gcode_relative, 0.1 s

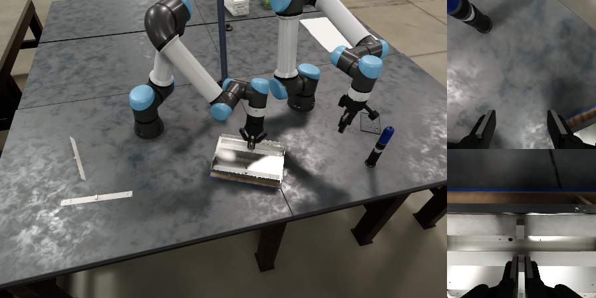R 361 28 78, 31 -16 -94, 43 90 -2, 7. L 481 384 230, 0 -1 -100, 57 -82 1, 60. Camera 1227 -321 1076, -65 16 -74, 24 97 0

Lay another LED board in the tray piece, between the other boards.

T1 G91 G1 X0.1 Y0.0 Z-2.3 A0.0 B0.0 C0.0 S0.0
